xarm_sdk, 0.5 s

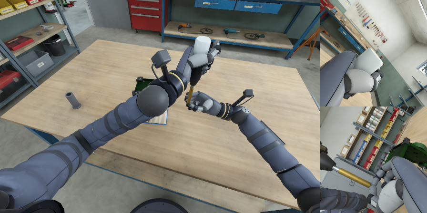R 469 -43 255, -54 81 22, 83 55 0, 0, tips 18 38 107, 19 51 108, 7 45 63, -10 43 56, -22 42 51. L 486 -110 442, 24 -97 8, -96 -25 -15, 0, tips 37 -65 102, 19 -34 73, 5 -33 73, -9 -28 69, -21 -28 68. Base. Head 7 50. Camera 127 9 637, 64 8 -77, 12 -99 0
right.set_servo_cartesian([469.1, -43.4, 254.5, 0.6, -77.6, -56.9])
right.set_gripper_position(0)
right.move_thumb(18.0, 38.0, 106.5)
right.move_index(19.2, 50.9, 108.1)
right.move_middle(6.8, 44.7, 63.1)
right.move_ring(-10.3, 43.0, 56.1)
right.move_little(-21.8, 41.7, 50.9)
left.set_servo_cartesian([485.5, -110.2, 441.7, -61.2, -80.4, 165.3])
left.set_gripper_position(0)
left.move_thumb(36.7, -64.5, 102.4)
left.move_index(19.5, -34.2, 73.0)
left.move_middle(5.4, -32.8, 72.6)
left.move_ring(-8.8, -28.3, 69.1)
left.move_little(-20.8, -27.6, 67.9)
base.move(0.0, 0.0, 0.0)
head.move(7.0, 50.0)

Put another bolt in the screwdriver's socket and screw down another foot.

right.set_servo_cartesian([470.9, -43.1, 254.6, 1.2, -77.6, -75.2])
right.set_gripper_position(5)
right.move_thumb(20.3, 53.1, 96.5)
right.move_index(22.2, 37.7, 98.5)
right.move_ring(-10.4, 43.3, 56.0)
right.move_little(-21.4, 41.7, 50.8)
left.set_servo_cartesian([502.5, -102.5, 443.5, -62.0, -80.2, 184.5])
left.move_thumb(34.3, -73.6, 96.1)
left.move_index(22.4, -44.3, 53.1)
left.move_middle(5.4, -44.8, 55.2)
left.move_ring(-10.2, -42.2, 50.6)
left.move_little(-22.8, -40.6, 46.9)
